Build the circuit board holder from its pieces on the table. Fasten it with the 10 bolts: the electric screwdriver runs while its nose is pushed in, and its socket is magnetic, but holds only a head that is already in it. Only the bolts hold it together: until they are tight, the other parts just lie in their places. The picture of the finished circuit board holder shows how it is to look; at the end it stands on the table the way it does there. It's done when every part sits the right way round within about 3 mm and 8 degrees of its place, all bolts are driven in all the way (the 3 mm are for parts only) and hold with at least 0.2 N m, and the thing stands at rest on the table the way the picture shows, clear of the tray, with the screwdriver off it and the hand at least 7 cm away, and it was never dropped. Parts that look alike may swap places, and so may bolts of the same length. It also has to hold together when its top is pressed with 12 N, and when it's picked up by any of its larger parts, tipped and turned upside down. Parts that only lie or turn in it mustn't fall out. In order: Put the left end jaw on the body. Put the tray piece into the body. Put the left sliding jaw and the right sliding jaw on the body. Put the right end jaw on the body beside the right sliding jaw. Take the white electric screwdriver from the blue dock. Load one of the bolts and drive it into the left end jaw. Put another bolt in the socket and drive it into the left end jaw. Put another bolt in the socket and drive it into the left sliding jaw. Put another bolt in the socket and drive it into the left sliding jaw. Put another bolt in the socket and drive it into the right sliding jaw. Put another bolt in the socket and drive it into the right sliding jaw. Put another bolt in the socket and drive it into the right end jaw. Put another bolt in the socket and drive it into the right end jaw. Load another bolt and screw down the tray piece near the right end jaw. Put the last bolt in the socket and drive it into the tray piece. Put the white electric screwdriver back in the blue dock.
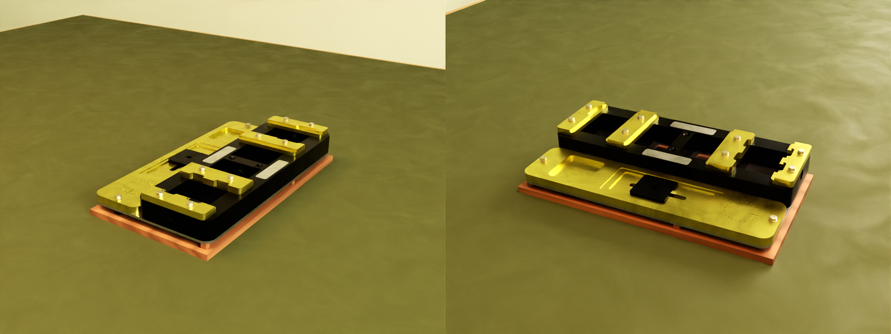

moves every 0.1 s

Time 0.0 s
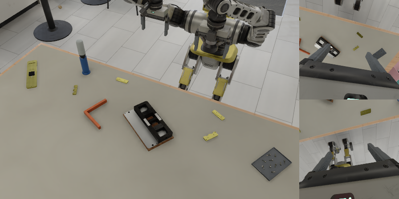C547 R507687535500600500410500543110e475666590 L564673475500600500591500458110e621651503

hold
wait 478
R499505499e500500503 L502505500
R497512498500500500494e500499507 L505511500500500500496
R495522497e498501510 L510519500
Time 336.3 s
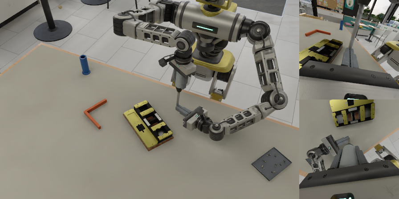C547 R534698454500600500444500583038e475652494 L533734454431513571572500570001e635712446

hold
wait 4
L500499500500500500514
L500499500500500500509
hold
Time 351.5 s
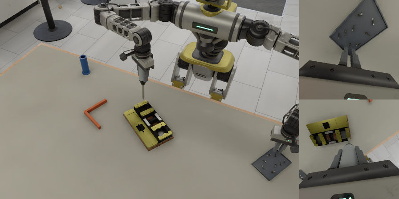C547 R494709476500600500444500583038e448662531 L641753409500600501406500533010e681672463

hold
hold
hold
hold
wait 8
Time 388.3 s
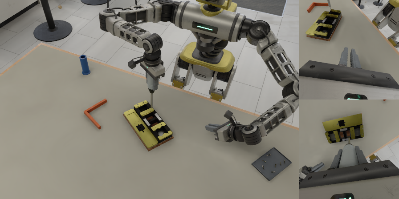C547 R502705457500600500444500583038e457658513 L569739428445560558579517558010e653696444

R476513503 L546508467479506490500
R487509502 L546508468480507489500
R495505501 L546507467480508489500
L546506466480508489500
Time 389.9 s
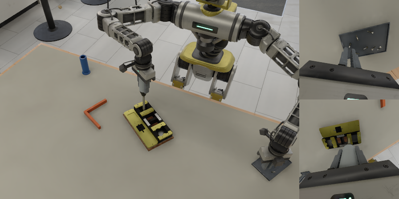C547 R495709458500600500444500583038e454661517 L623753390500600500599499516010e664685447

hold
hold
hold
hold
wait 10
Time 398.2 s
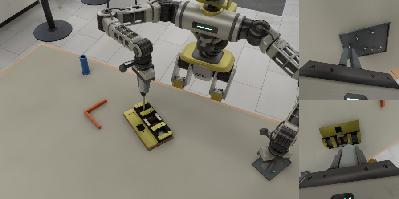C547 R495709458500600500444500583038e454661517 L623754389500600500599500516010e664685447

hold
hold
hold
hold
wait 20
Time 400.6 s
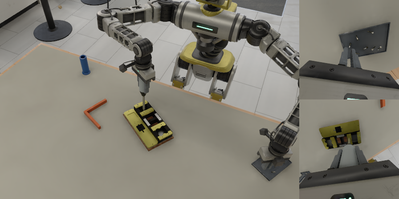C547 R495709458500600500444500583038e454661517 L623754389500600500599500516010e664685447

hold
hold
hold
hold
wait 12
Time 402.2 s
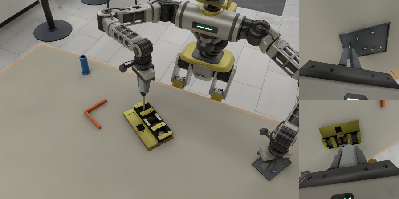C547 R495709458500600500444500583038e454661517 L623754389500600500599500516010e664685447

hold
hold
hold
hold
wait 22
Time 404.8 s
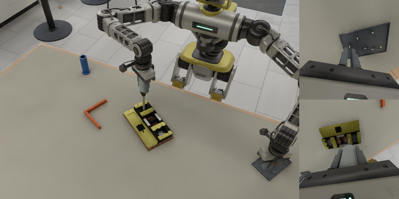C547 R495709458500600500444500583038e454661517 L623754389500600500599500516010e664685447

R500501500 L500501501
R500503500 L500503501
R500505501 L500506502500501500500
R500505501 L500507502
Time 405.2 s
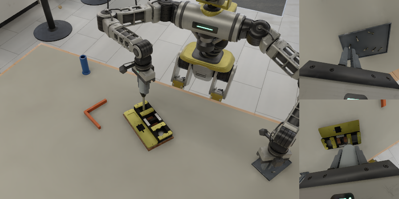C547 R495711458500600500444500583038e454662517 L623755390500600500599500515010e664686447

R500504500 L500507502
R500503500e500498500 L500508501
R500503500 L500507500
R500502500 L500506500
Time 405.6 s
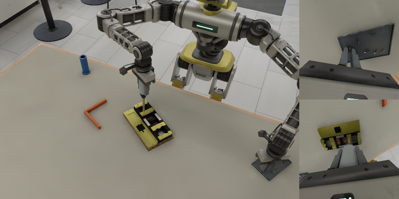C547 R495713458500600500444500583038e453662517 L623758390500600500599500515010e664686447

R500502500 L500505500
R500501500 L500503500
R500501500 L500502500
L500502500
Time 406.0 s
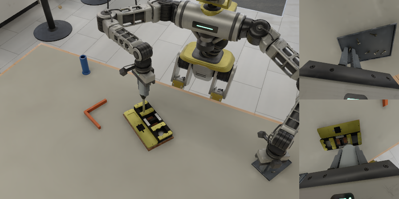C547 R495714458500600500444500583038e453662517 L623759390500600500599500515010e663687447

hold
L500502500500500500490
hold
hold
hold
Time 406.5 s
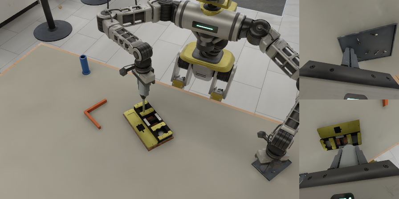C547 R495714458500600500444500583038e453662517 L623759390500600500599500515001e663687447

hold
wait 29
R500501500
R500504500
R500505500
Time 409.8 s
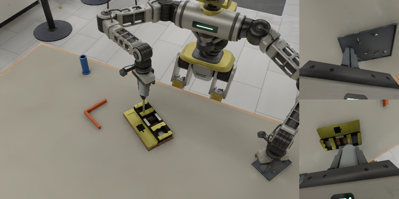C547 R495715458500600500444500583038e453663517 L623759390500600500599500515001e663687447

R500505500
R500507500
hold
hold
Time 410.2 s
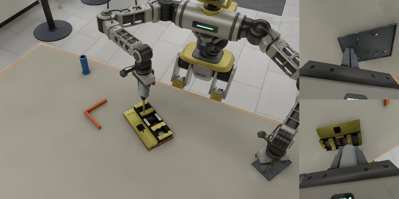C547 R495716458500600500444500583038e453663517 L623759390500600500599500515001e663687447

hold
hold
hold
Re500510500
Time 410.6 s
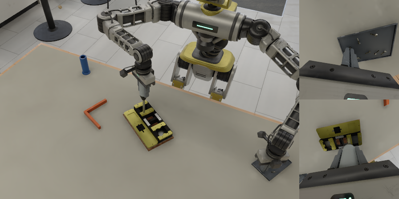C547 R495716458500600500444500583038e453663517 L623759390500600500599500515001e663687447

R500505500 Le501498499
hold
R500505500
R500506500
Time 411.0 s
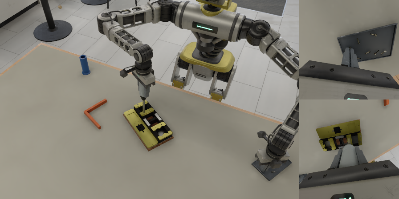C547 R495717458500600499444500583038e453665517 L623759390500600500599500515001e663686447

R500506500
R500506500
hold
R500506500
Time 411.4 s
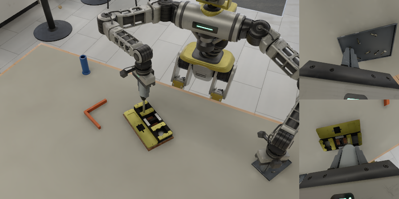C547 R495717458499600500444500583038e453665517 L623759390500600500599500515001e663686447

hold
R500507500
hold
hold
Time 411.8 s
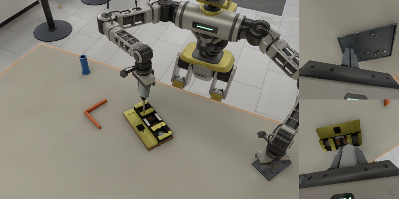C547 R495717458499600500444500583038e453665517 L623759390500600500599500515001e663686447

hold
hold
hold
hold
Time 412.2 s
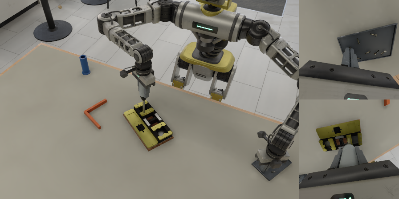C547 R495717458499600500444500583038e453665517 L623759390500600500599500515001e663686447

hold
hold
hold
L501501500
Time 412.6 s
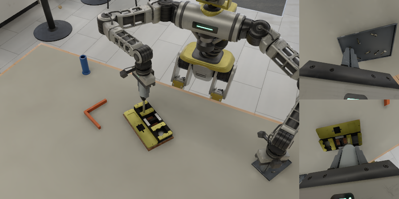C547 R495717458499600500444500583038e453665517 L623759390500600500599500515001e663686447

L501499500
R500506500 L500495501
L497489502501500501500
L492486505503499502500
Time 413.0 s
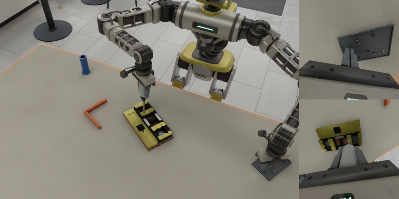C547 R495717458499600500444500583038e453665517 L623757391500600501599500515001e664685447

R500506500 L484486511506497505500
L474487518509495508500
L464489526513493510500
R500506500 L456490531516492512500
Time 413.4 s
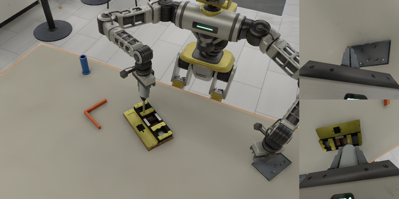C547 R495717458499600500444500583038e453665517 L612751398488598513597509523001e663685446

L453492534517491513500
R500506500 L453492536518491513500
L452492536519491512500
L452492534520492512500
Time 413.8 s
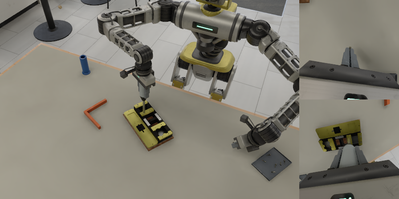C547 R495718458499600500444500583038e453665517 L591747414467588535590518539001e659690445

R500506500 L452491534520492512500
L453490534520492511500
L453489533520493510500
R500506500 L453489533521494510500
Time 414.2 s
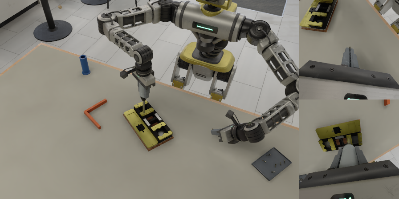C547 R495718458499600500444500583038e453665517 L570743428448567554581519555001e653697444

L453489533522495510500
L454489533522495510500e480519502
L455489533521495509500
R500506500 L457490531521496508500
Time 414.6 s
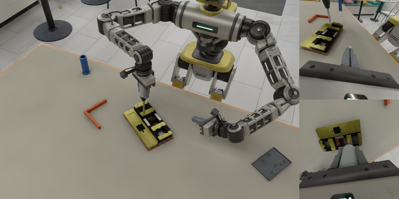C547 R495718458499600500443500582038e453665517 L549738443436538567574510566001e644706445

L462490527519497507500
L468491522515498506500
L478494516511499505500
L487497509507499503500
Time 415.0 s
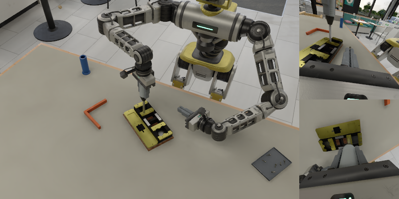C547 R495718458499600500444500583038e453665517 L535734453431515571572501569001e635714448

L494499504
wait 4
L500500499
hold
hold
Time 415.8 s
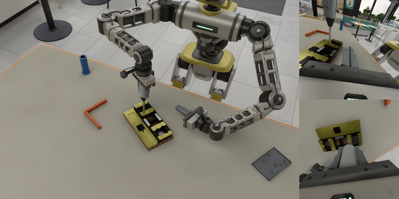C547 R495718458499600500444500583038e453665517 L533734454431513571572500570001e634715448

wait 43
R500504500
R500500500
R500496500
R501490500
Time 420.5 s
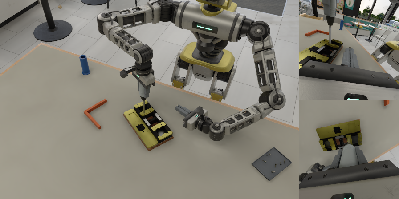C547 R495717458499600500444500583038e453665517 L533734454431513571572500570001e634715448

R503483500
R508473499
R513469498
R518465498
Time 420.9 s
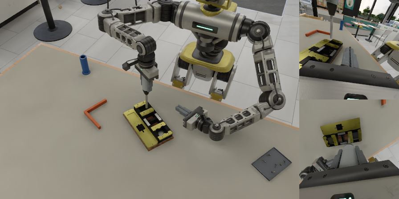C547 R499705458500600500444500583038e455661515 L533734454431513571572500570001e634715448

R522462497
R527465496
R532472496
R537481495
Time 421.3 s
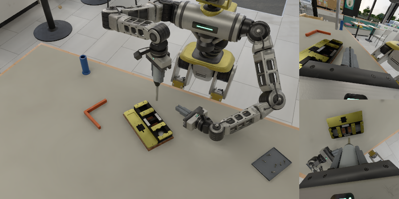C547 R512691456500600500444500583038e461653507 L533734454431513571572500570001e634715448

R542490494
R542495494
R538497495
R529498497
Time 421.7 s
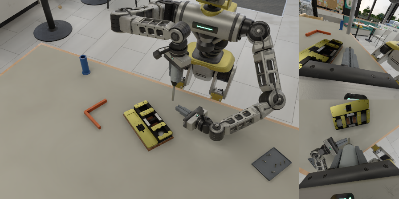C547 R530690454499600500444500583038e472650497 L533734454431513571572500570001e634715448

R519499498
R510500498
hold
hold
R500499501
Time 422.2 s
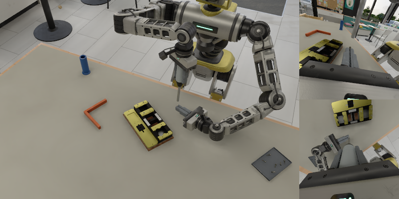C547 R533690454500600500444500583038e475649494 L533734454431513571572500570001e634715448

hold
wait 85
R500499500
R500501500
R500505500
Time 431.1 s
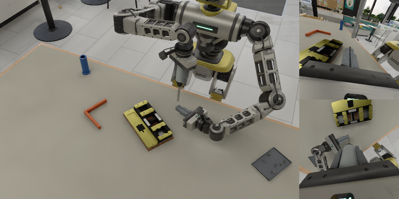C547 R534690454500600500444500583038e475650494 L533734454431513571572500570001e634715448

R500508500
R500509500
R500509499
R500508499
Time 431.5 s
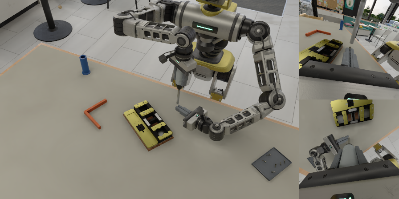C547 R533694454500600500444500583038e475652494 L533734454431513571572500570001e634715448

R501506500
R500504501
R500503500
R500503500
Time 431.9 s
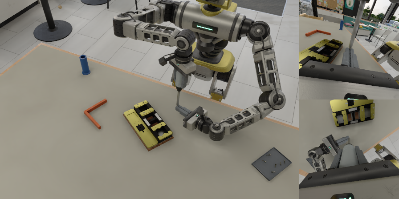C547 R534697454500600500444500583038e475653494 L533734454431513571572500570001e634715448

R500503500
R500503500
R500504500
R500504500 L500497500
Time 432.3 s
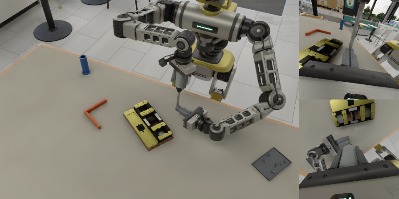C547 R534698453500600500444500583038e474654494 L533734454431513571572500570001e634715448

R500504500500500500500 L500497500501500501500
R500505500
hold
hold
